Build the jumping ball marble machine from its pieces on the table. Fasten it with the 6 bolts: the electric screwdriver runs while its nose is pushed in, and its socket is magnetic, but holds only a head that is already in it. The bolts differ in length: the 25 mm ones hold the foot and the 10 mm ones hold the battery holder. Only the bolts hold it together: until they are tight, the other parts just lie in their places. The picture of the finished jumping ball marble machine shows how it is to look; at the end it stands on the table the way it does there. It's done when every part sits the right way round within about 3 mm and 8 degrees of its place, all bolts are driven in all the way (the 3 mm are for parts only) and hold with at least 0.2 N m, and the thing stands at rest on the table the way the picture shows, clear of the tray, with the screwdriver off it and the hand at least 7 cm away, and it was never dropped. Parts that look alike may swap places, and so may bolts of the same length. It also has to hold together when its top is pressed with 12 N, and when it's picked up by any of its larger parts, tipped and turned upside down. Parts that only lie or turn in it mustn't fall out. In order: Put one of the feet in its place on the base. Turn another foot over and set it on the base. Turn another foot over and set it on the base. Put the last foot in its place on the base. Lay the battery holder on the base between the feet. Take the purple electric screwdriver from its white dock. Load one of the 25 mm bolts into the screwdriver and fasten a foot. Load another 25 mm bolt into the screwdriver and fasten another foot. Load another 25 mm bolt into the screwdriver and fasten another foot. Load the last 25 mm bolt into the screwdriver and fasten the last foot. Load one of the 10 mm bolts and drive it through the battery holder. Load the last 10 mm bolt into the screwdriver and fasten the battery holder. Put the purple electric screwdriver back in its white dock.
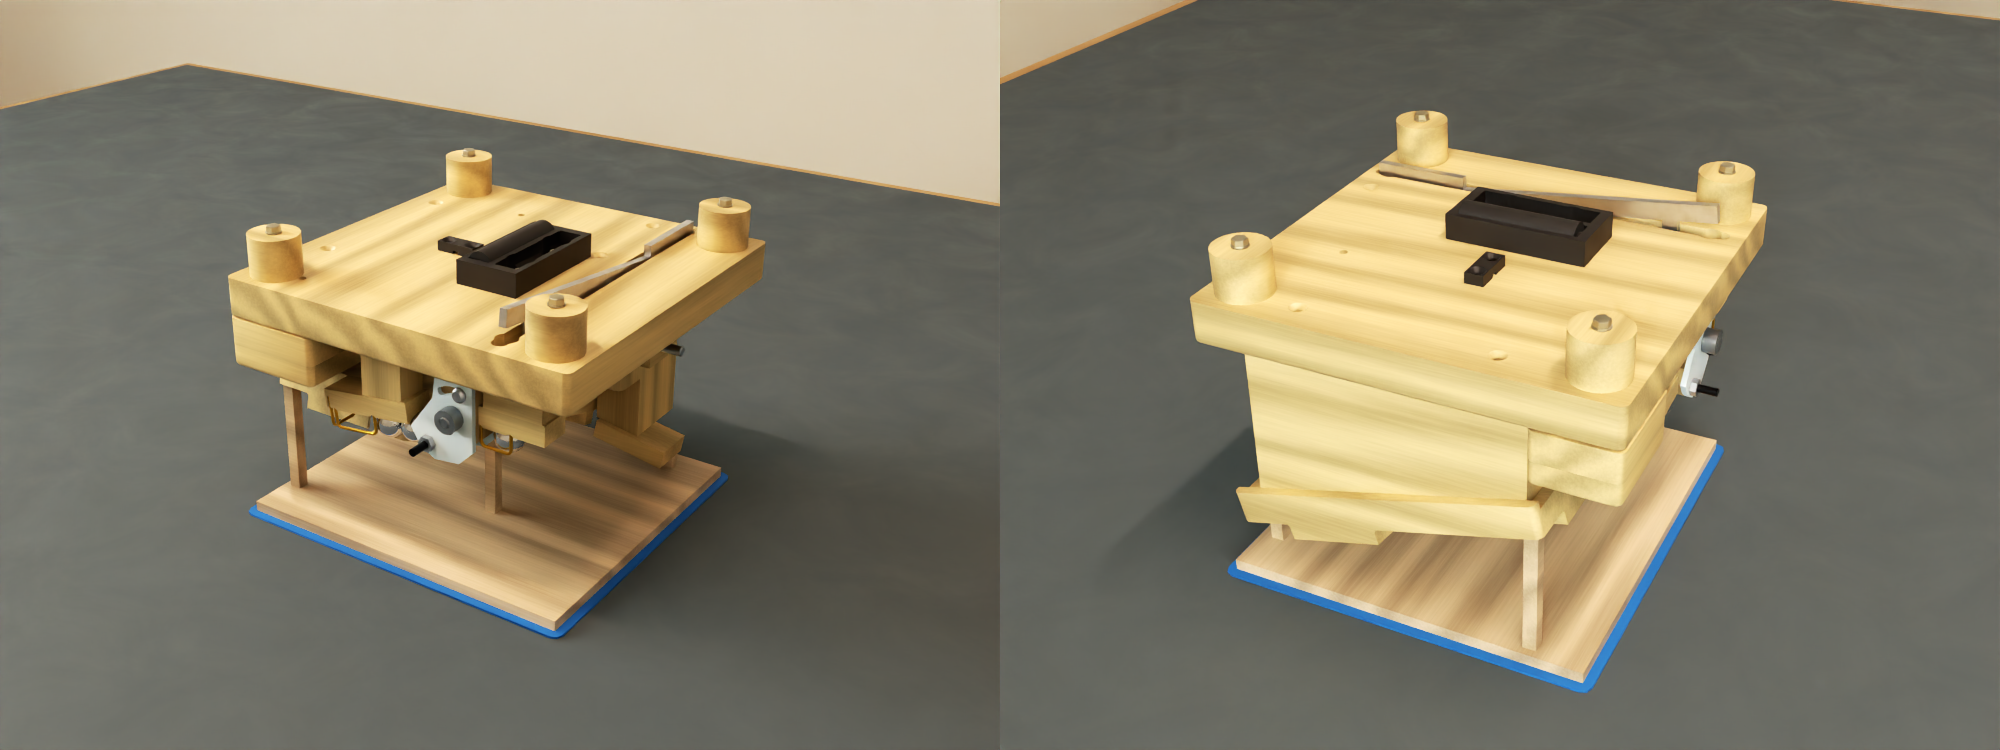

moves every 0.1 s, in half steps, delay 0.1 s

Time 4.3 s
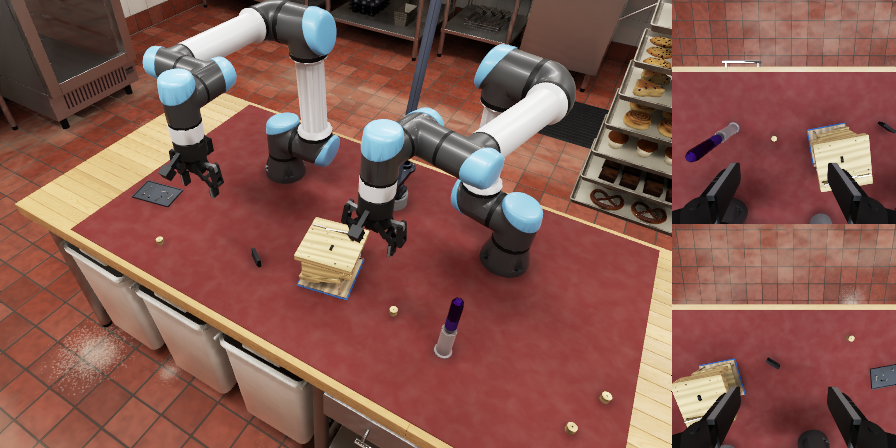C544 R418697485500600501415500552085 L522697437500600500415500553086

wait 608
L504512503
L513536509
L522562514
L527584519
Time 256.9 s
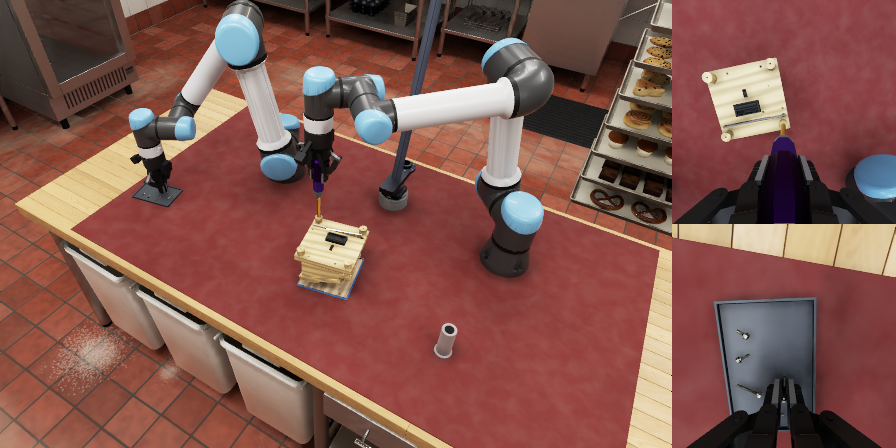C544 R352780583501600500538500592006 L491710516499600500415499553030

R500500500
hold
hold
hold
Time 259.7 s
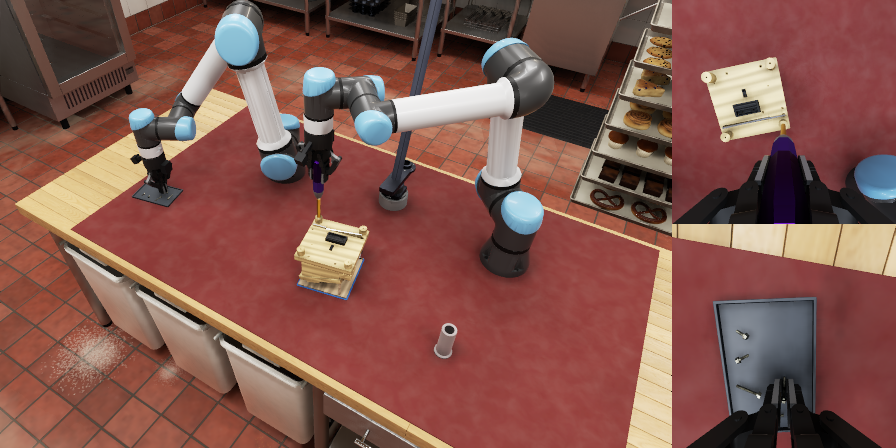C544 R352780583501600500538500592006 L491711517499600500415499553030

hold
hold
hold
hold
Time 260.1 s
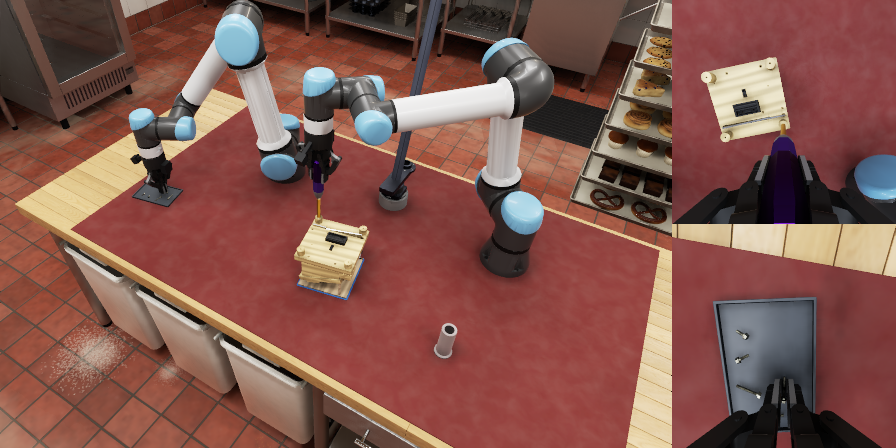C544 R352780583501600500538500592006 L491711517499600500415499553030

hold
hold
hold
hold
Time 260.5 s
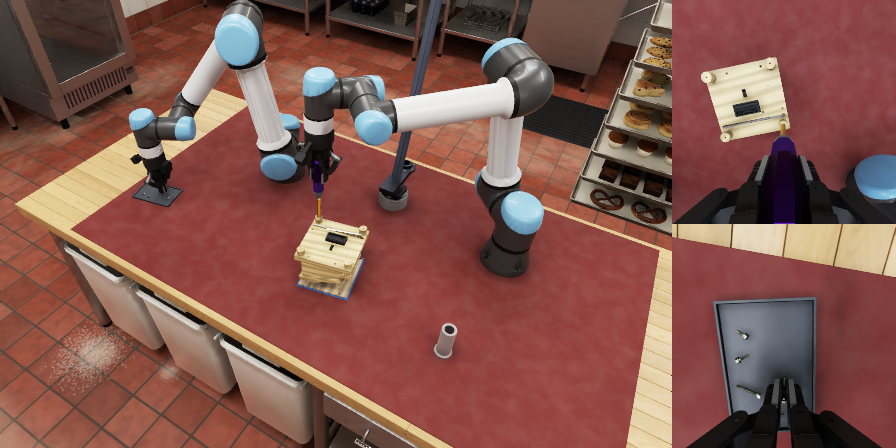C544 R352780583501600500538500592006 L491711517499600500415499553030

hold
hold
hold
hold
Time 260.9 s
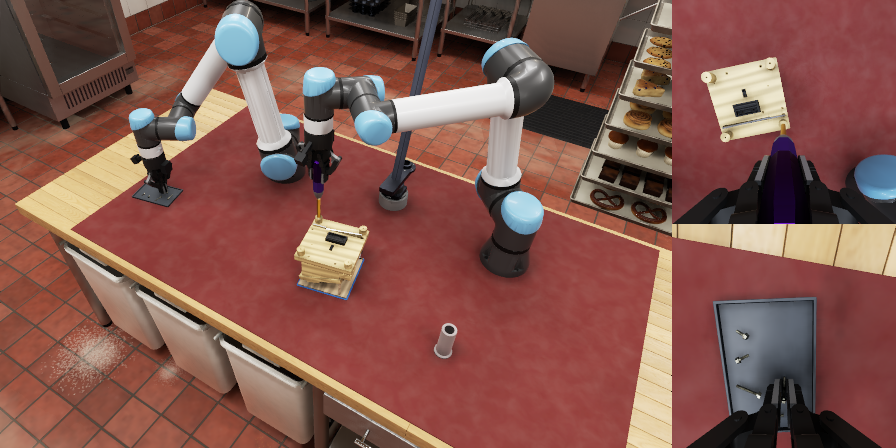C544 R352780583501600500538500592006 L491711517499600500415499553030

hold
hold
hold
hold
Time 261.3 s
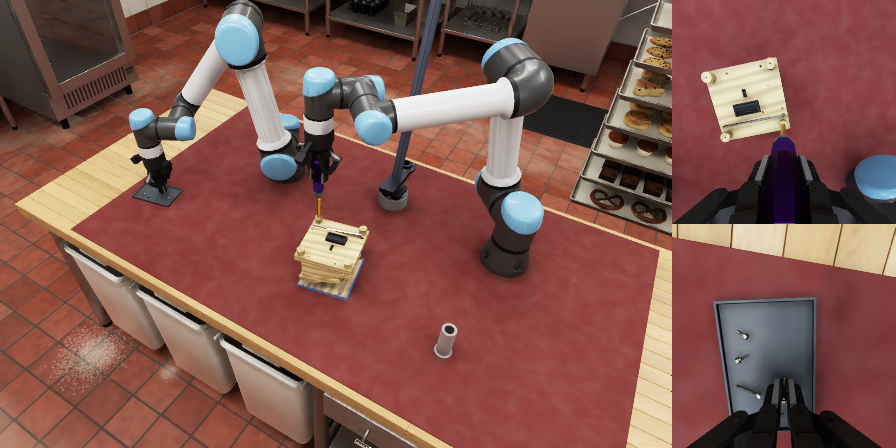C544 R352780583501600500538500592006 L491711517499600500415499553030

hold
hold
hold
hold
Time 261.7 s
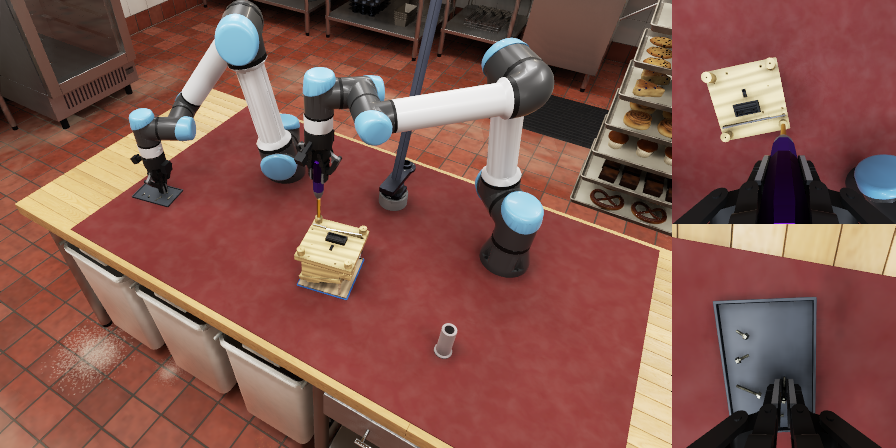C544 R352780583501600500538500592006 L491711517499600500415499553030

hold
hold
hold
hold
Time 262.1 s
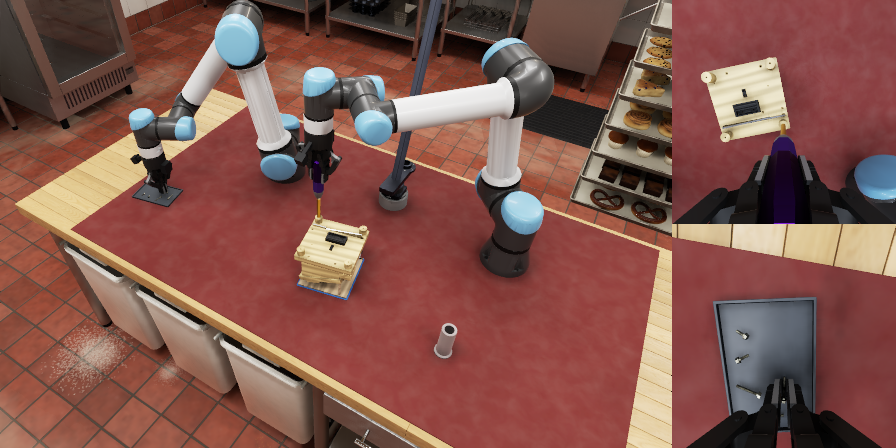C544 R352780583501600500538500592006 L491711517499600500415499553030

hold
hold
hold
hold
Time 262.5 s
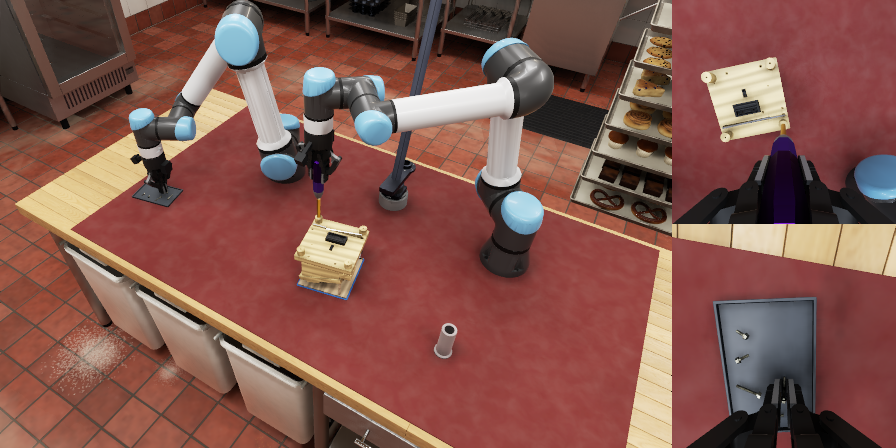C544 R352780583501600500538500592006 L491711517499600500415499553030

hold
hold
hold
hold
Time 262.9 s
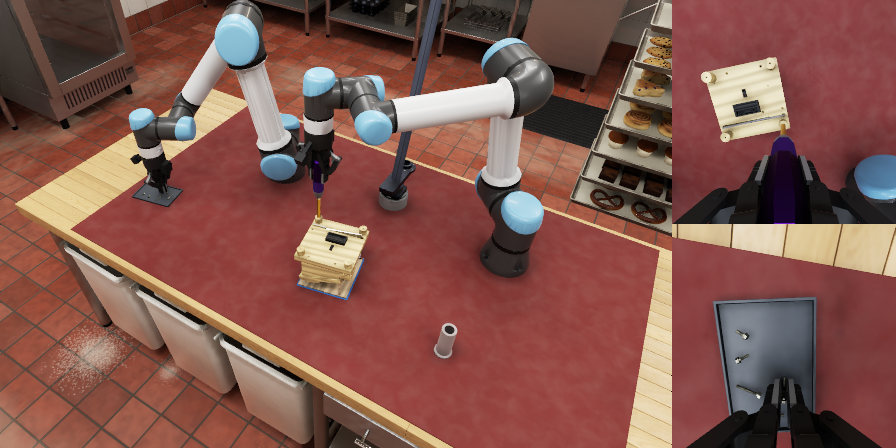C544 R352780583501600500538500592006 L491711517499600500415499553030

hold
hold
hold
hold
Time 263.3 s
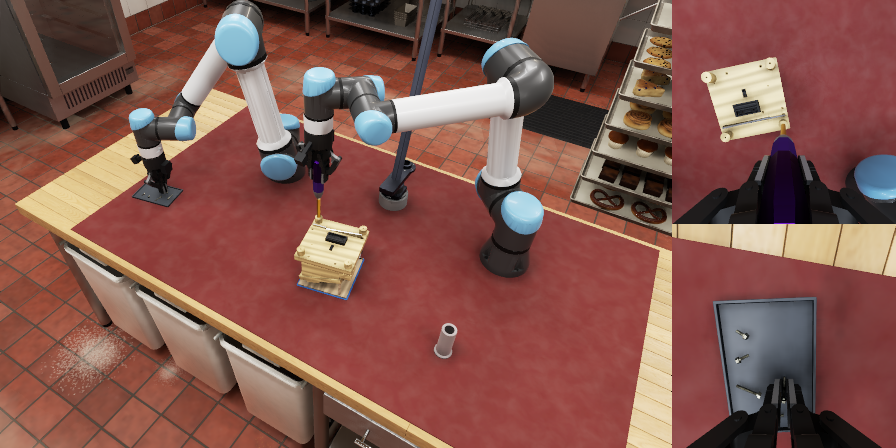C544 R352780583501600500538500592006 L491711517499600500415499553030

hold
hold
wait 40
R500500500500500500494
hold
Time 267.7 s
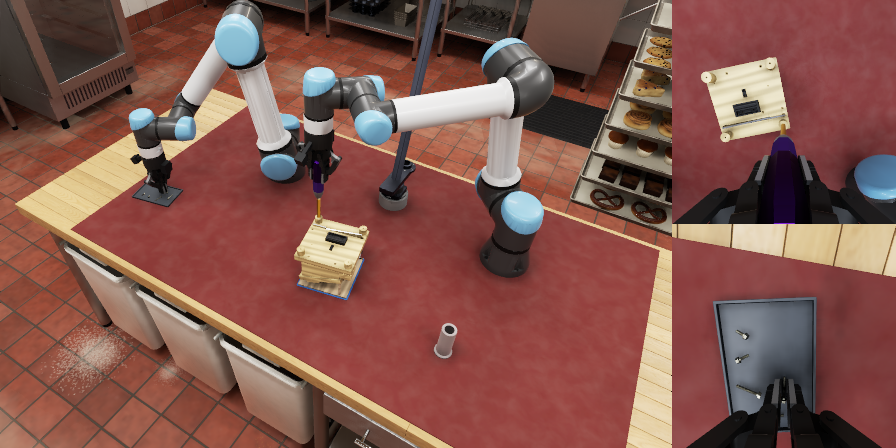C544 R352780583501600500538500592001 L491711517499600500415499553030

hold
L500492500
L496468499502500502500
R500484500 L486466497505500507500
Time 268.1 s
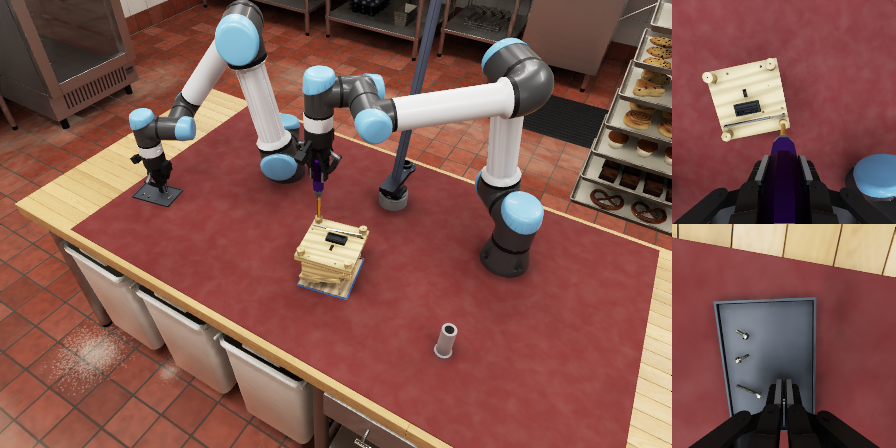C544 R352780583501600500538500592002 L491708516498600501415498553030

R502462500 L477476493508500512500
R519446487499500496500 L471492490510500514500
R543446470496502491500 L469496490509500516500
R562458455492502488500 L472502488509500518500
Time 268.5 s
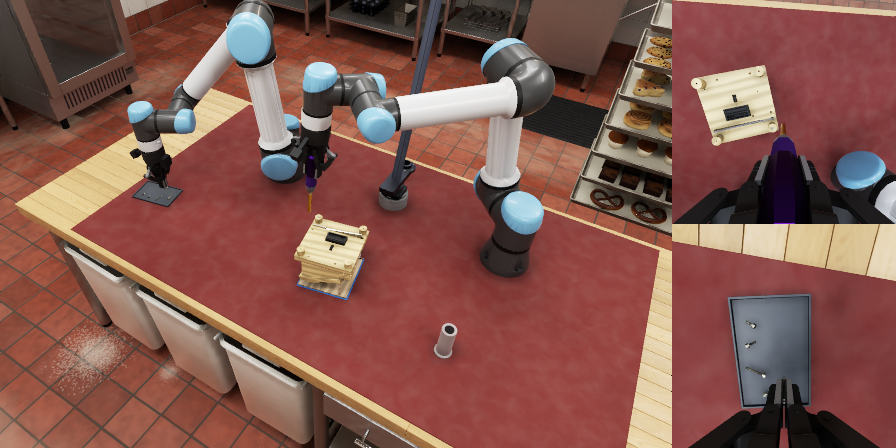C544 R355772582502600499538500592002 L486705515490599506416489552030

R574478445491504484500 L474510489511500518500
R579490440489504482500 L476514487513500519500
R579496440488504479500 L478518486513500519500
R579498440488506477500 L480518488510500520500
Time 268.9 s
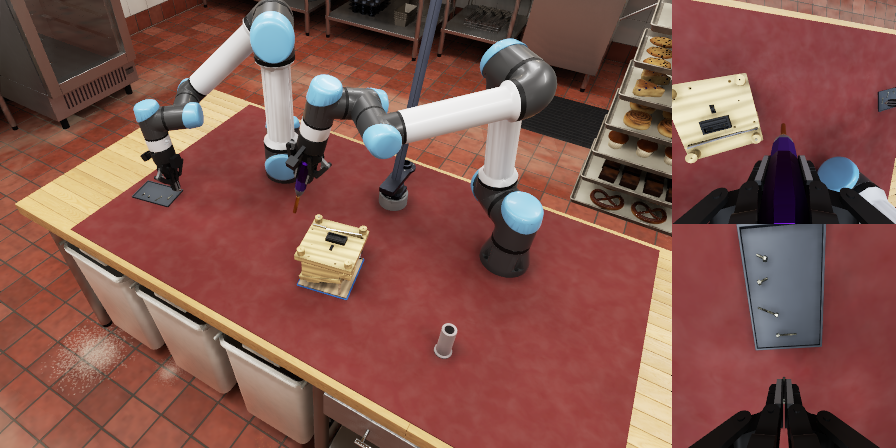C544 R372767569515599491541502591002 L479708512476596515419472551030

R578502442488506477500 L480520488510500520500
R580502442486506477500 L480520488513500519500
R582500443486506475500 L480524486513500519500
R578498444486506475500 L482524488513500519500
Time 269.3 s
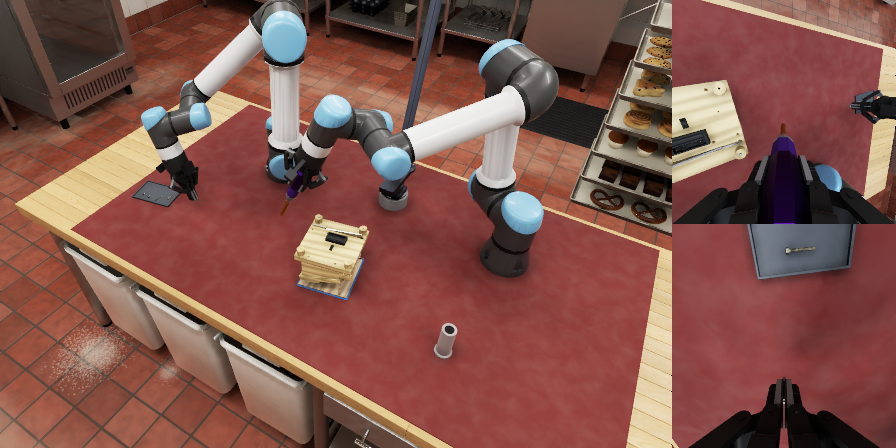C544 R387767558528595484545502589002 L476713510465591522423458548030

R578500444488504475500 L480524488511500518500
R580500444488504477500 L477528492511500518500
R580500442488506477500 L475534493512500521500
R580498442488506477500 L474536495513500519500
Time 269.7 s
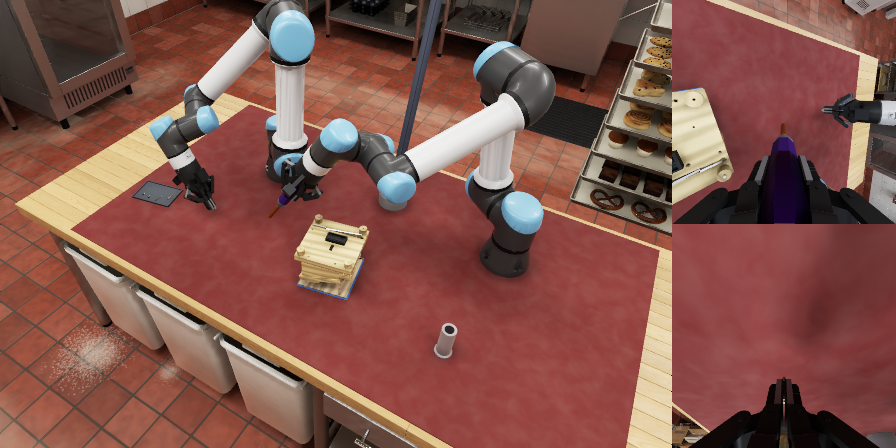C544 R404767546542588476549501587002 L471719507453583529430444544030

R583500441490504480500 L474536497511500516500
R578500444491504482500 L474536499509500516500
R573502449493504484500 L475540503507500516500
R559500456494502489500 L477536506508498512500
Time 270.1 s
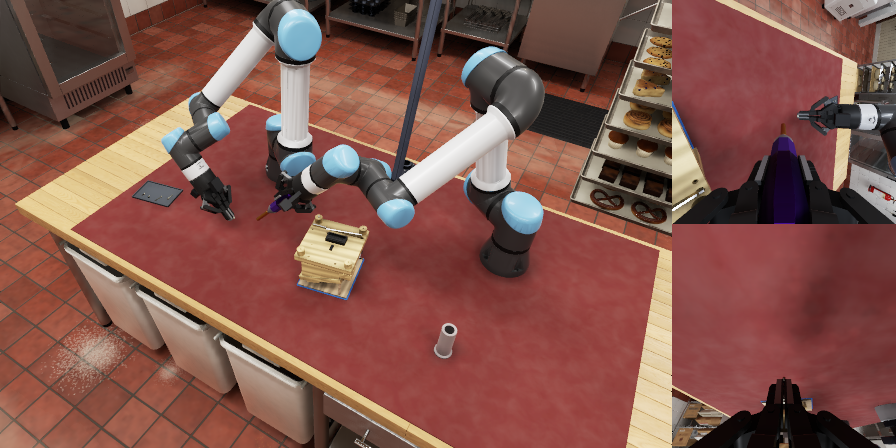C544 R421766534552580469552499586002 L465727507443574535437433540030

R546500464495502493500 L480528506507500507500
R528500479497502495500 L484522507503500505500
R512500492 L488520508
L493512507
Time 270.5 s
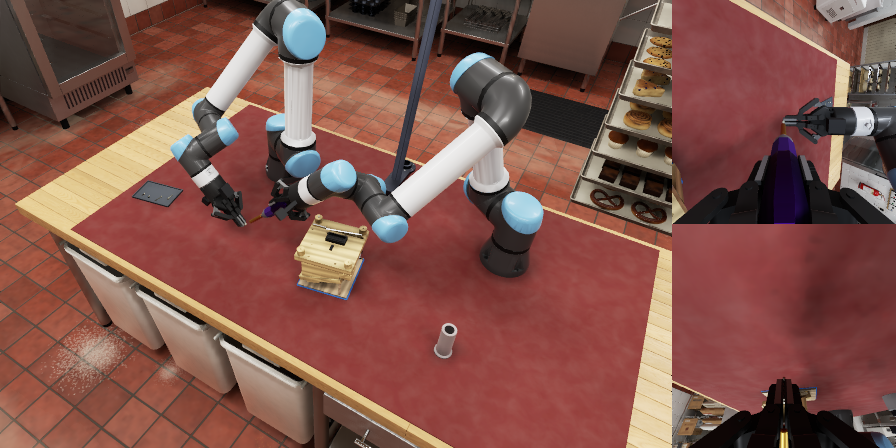C544 R429766528555576467552499585002 L461733509439570537440429537030

hold
hold
hold
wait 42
R502498498
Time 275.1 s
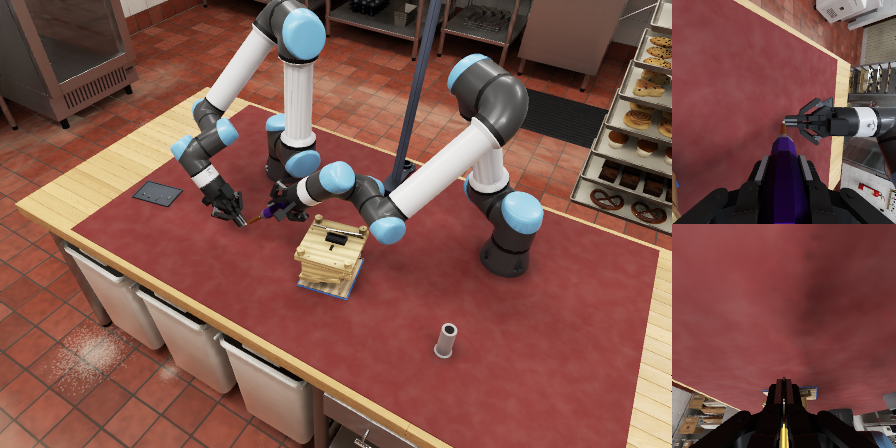C544 R429766528555576467552499585002 L460734509439570537440429537030

R505494495
R510492492
R509490494
R509490498
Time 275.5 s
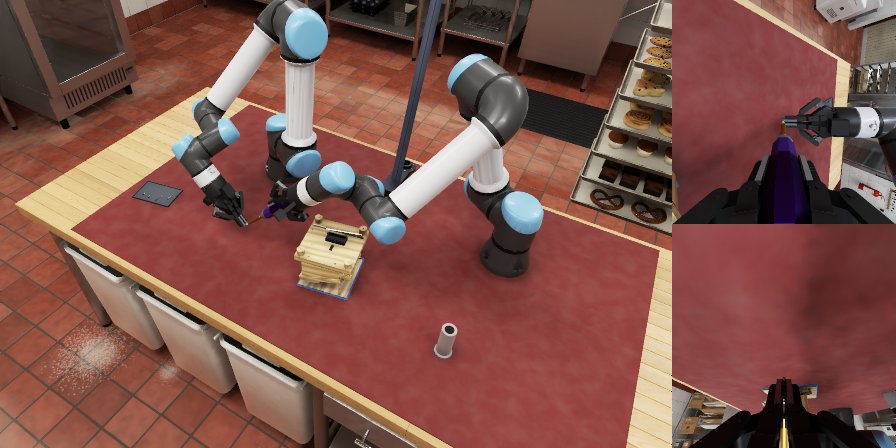C544 R431765527555576467552499585002 L460734509439570537440429537030

R507492497
R507492497
R505494497
R505494497
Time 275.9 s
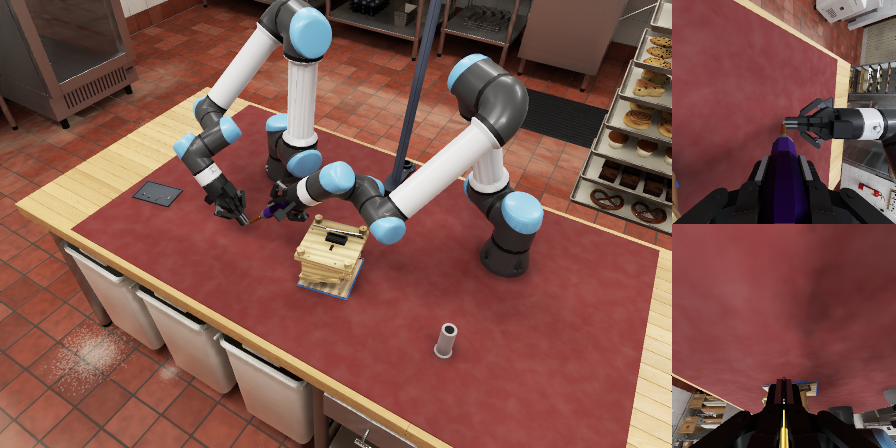C544 R432763526555576467553499585002 L460734509439570537440429537030

hold
R502496498
R500496498
R501498496
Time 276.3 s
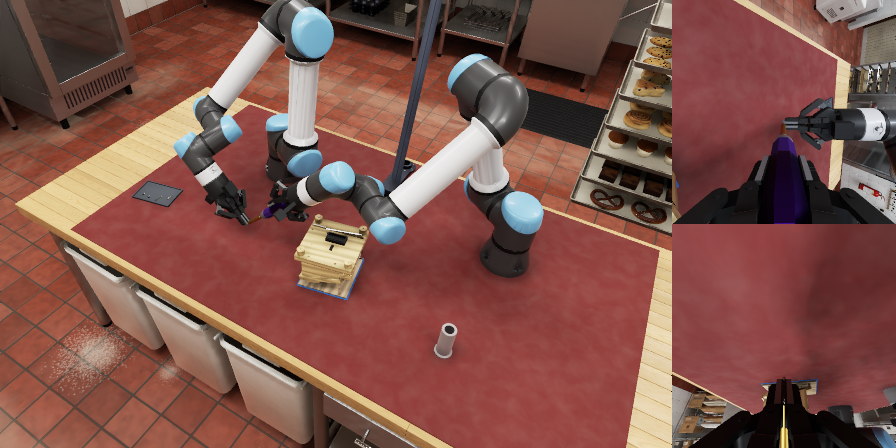C544 R433763526555576467552499585002 L460734509439570537440429537030

R502500498
hold
R502498502
R502498502 L500500502502500502500
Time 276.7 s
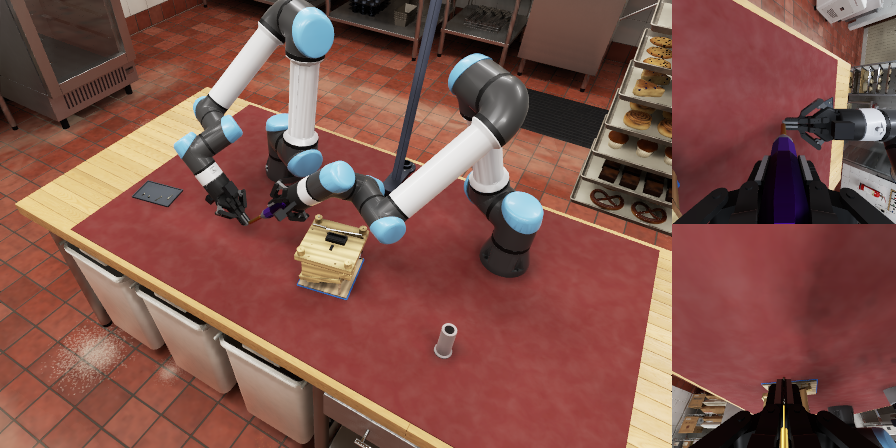C544 R433763526555576467552499585002 L461734509439570537440429537030

hold
R500498500
R498498498
R501498496
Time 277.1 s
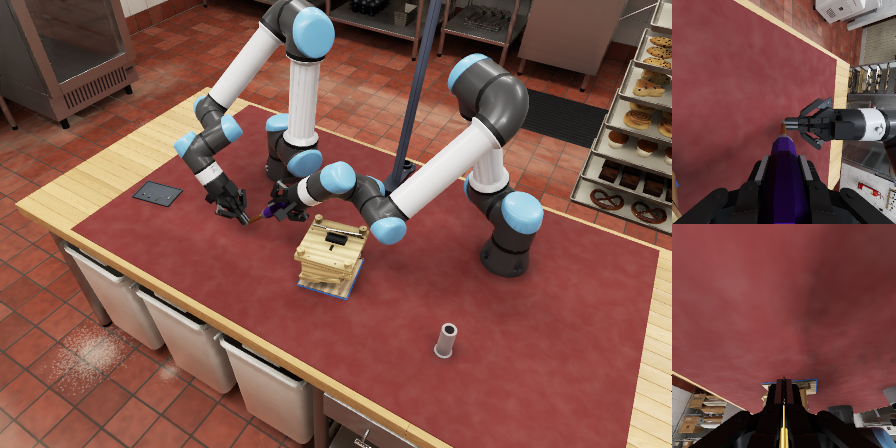C544 R433762526555576467553499585002 L461734509439570537441428537030

hold
R504496499
R506494499
R507492497
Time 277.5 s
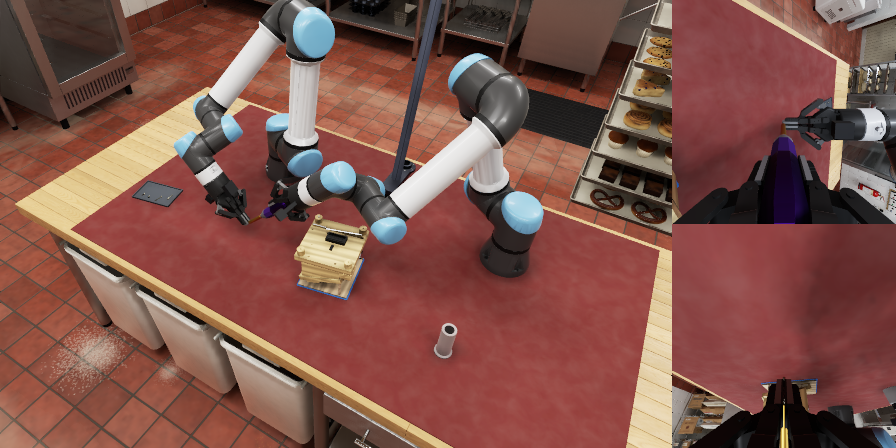C544 R433762526555577467553499585002 L461734509439570537441428537030

R507492495
R507494495
L498502502
hold
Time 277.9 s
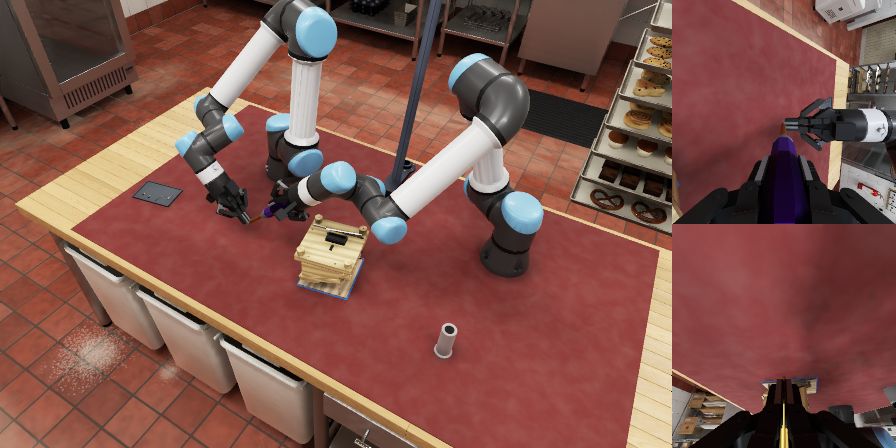C544 R434761525555577467552499585002 L461734509439570537441429537030

R502500498498500498500
R500500500
hold
hold
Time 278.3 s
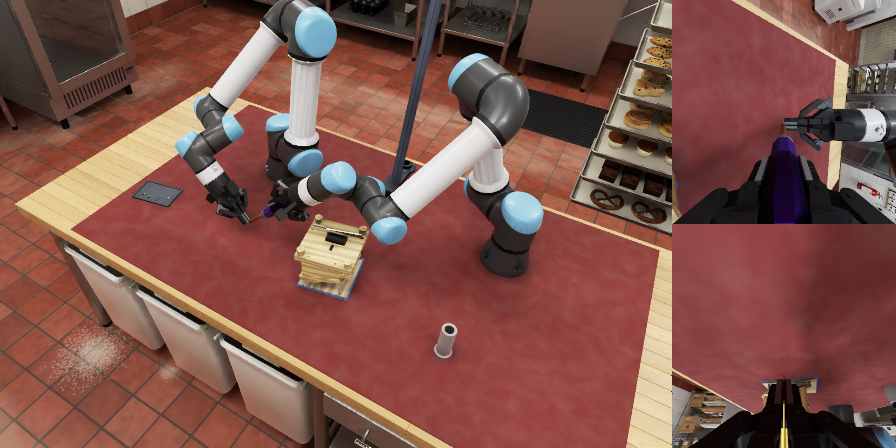C544 R434761525555576467552499585001 L461734509439569537441428537030

hold
hold
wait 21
R502500498498500500514
R502500498498500500506
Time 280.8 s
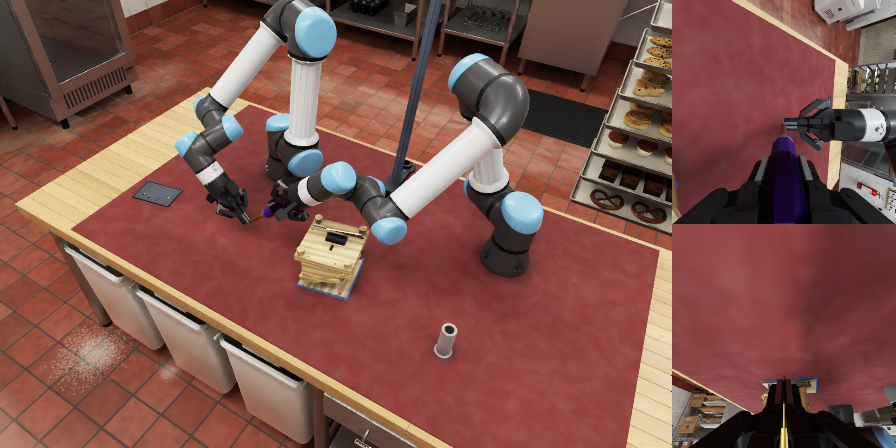C544 R434761525555576467552499585001 L461734509439569537441428537030

hold
hold
hold
hold
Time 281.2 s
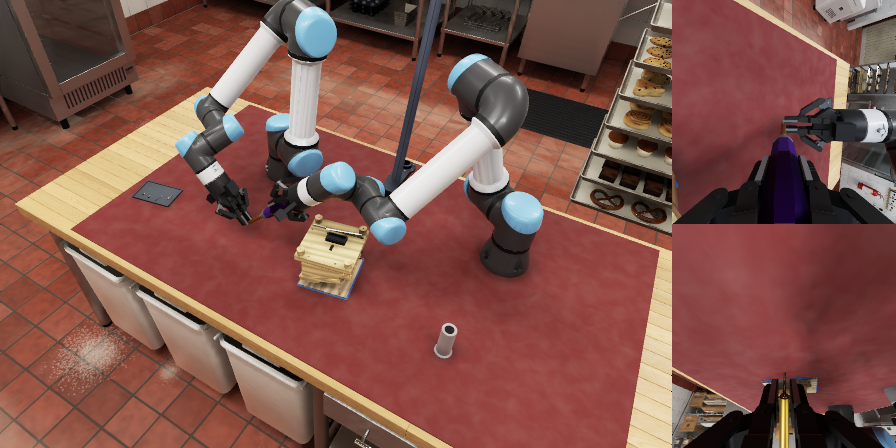C544 R434761525555576466552500585012 L460734509439570537441428537030

R495496503 L505492497
R479484512500498502500 L516476489500500500500
R459474525499494506500 L528456479497500495500
R436476538498488512500 L536434472490500486500
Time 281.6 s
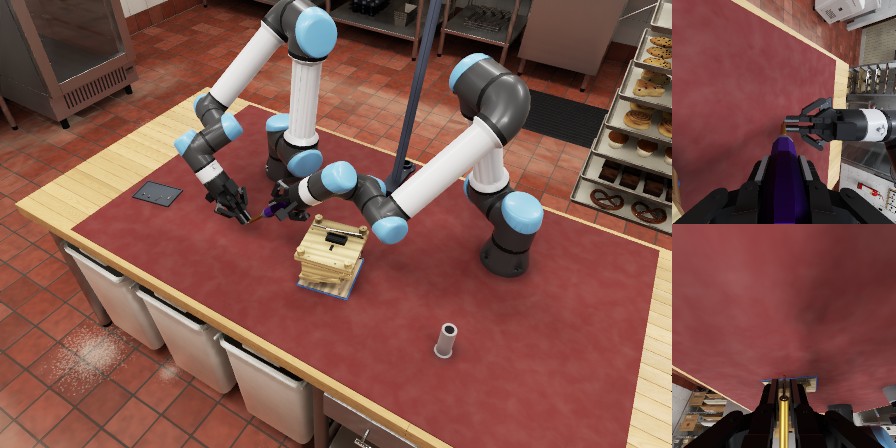C544 R431759527555577466552501586012 L463731508439570537440429537030

R420488548495480517496 L537420468486500477500
R415498551493474523500 L531416465481500472500
R419504550495472526500 L525428464480500468500
R424506546497472526500 L519436465480500468500
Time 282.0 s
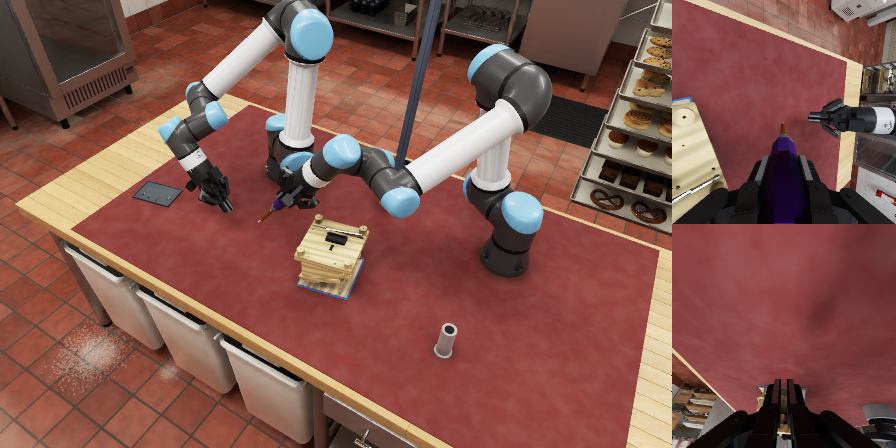C544 R415757537548582470537511592006 L470715501452583529430444544030

R426506545497470524500 L515444466480500466500
R431506540497470524500 L512452470480500466500
R434506536497470524500 L512456470480500468500
R436504537497468524500 L513458466480500468500
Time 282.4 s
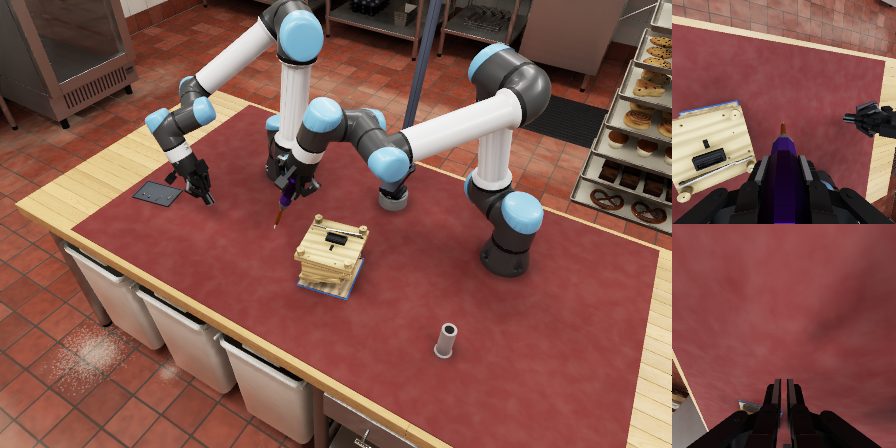C544 R401758545541588476518519597006 L473705495472594518420466549030

R438506539500468522500 L517464463480500468500
R436506537500470522500 L522478459483502472500
R436506535502470523500 L524496462488502479500
R436506537502468523500 L515516474492500486500
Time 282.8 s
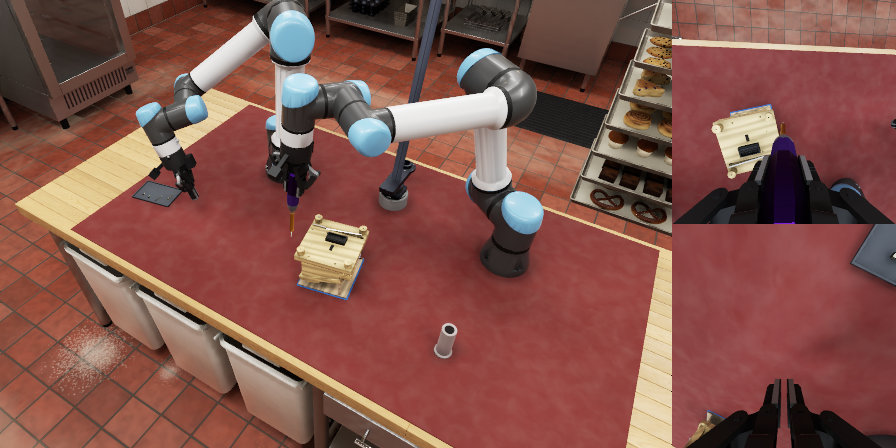C544 R387759552531593482492522597006 L477698487493600504415492553030

R436506537502468521500 L506526489
R436506538504468519500 L503520496
R434506538504466519500
R429508539504466519500
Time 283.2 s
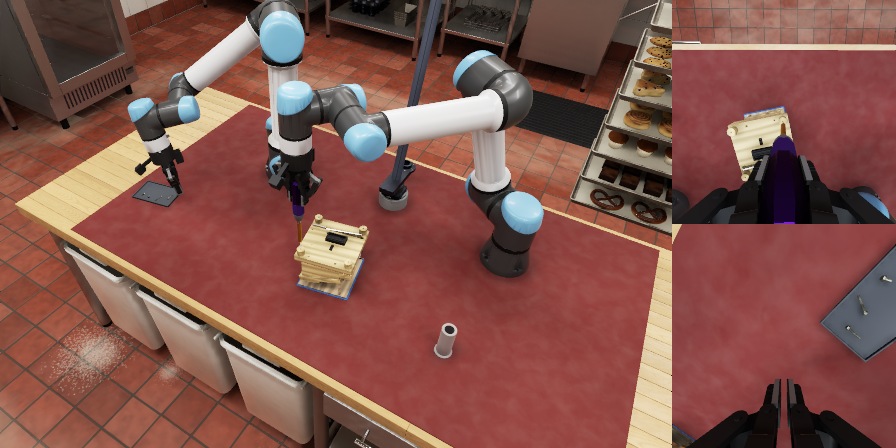C544 R372760561519598490463517591006 L479702484499600501415498553030

R427510541506468520500
R423516542506468520500
R425530542507468518500
R441552533508472514500
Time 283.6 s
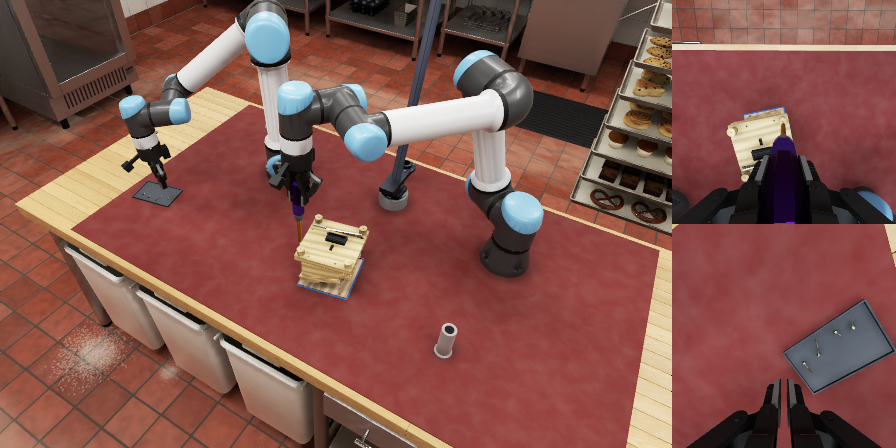C544 R358762569509599495442509581006 L479702484499600501415498553030

R461564523506478511500
R484560511504488509500
R495542503503494507500
R500522500
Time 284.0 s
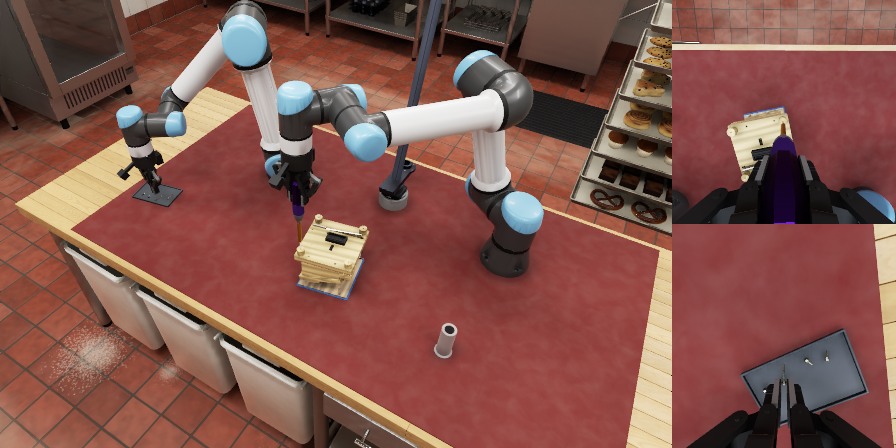C544 R348775574502600500429501571006 L479702484499600501415498553030

hold
L500498500498500500500
hold
hold
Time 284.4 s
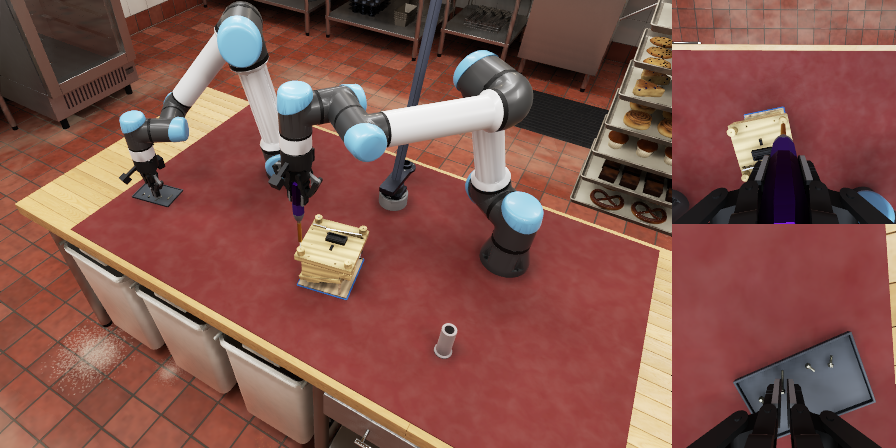C544 R348776574501600500429500570006 L479702484499600501415499553030

hold
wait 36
L500500500
L502502502
L502504502
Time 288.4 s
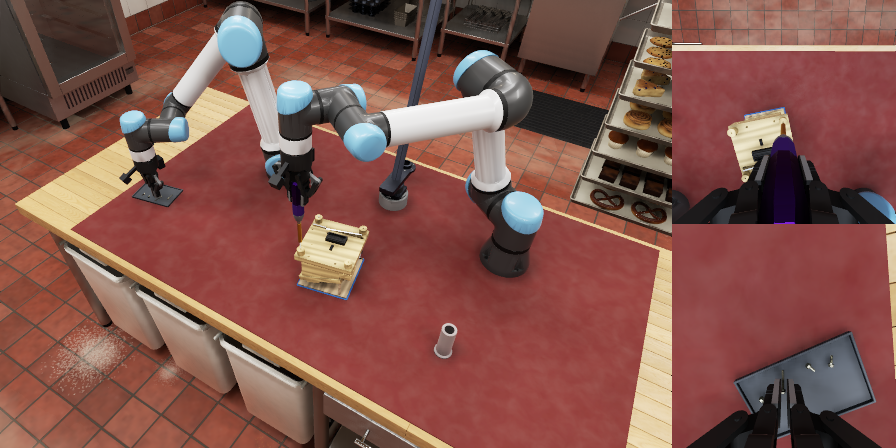C544 R348776574500600500429500570006 L479702484499600500415499553030

hold
hold
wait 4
L500500500
L500502500
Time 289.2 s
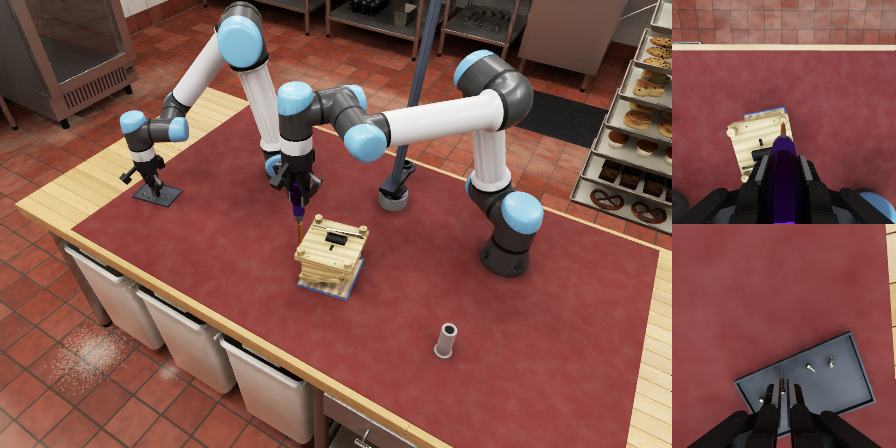C544 R348776574500600500429500570006 L479703484499600500415499553030

L500504500
L500504500
L500506500
L500506500
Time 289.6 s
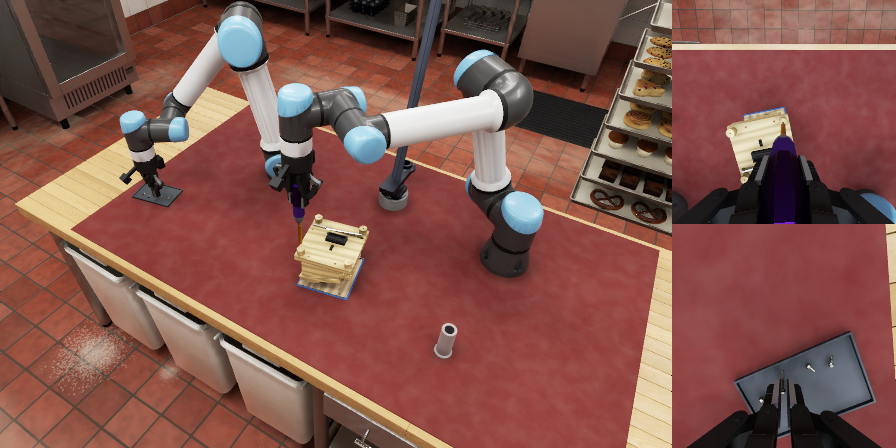C544 R348776574500600500429500570006 L479704484499600500415499553030

L500504500
L500504500
L500504500
L500504500
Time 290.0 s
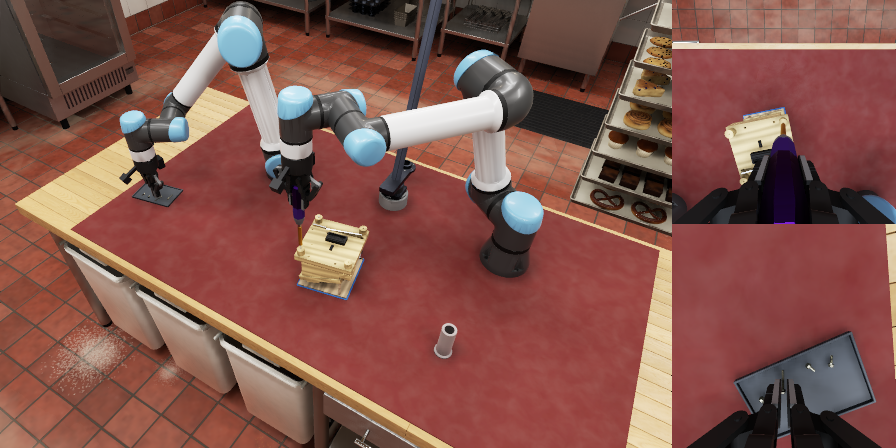C544 R348776574500600500429500570006 L479706484499600500415499553030

L500504500
L500504500
L500504500
L500504500
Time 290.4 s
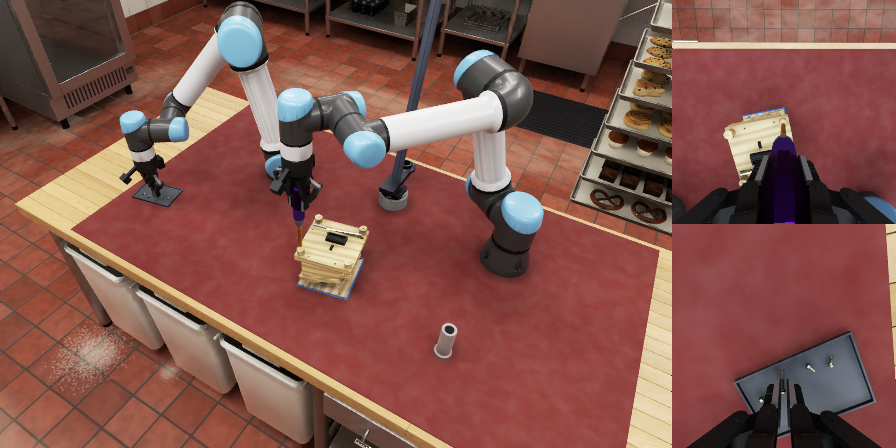C544 R348776574500600500429500570006 L479707484499600500415499553030

L500506500
L500506500
L500504500
L500498500
